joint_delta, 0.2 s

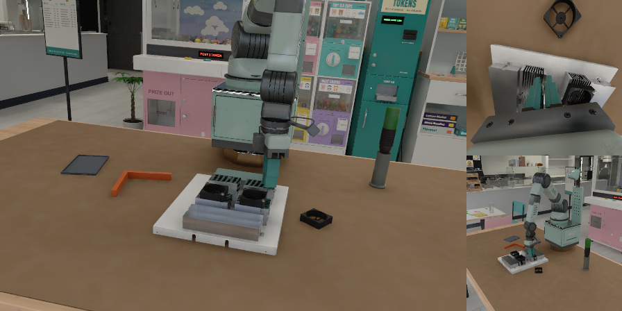R joints -24 45 -7 122 23 14 66, 376 95 81, 0 1 -100, 94 35 1, 10. Camera 1210 152 428, -93 -17 -33, -20 98 7

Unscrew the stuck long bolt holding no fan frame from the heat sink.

R496500496500511501515490
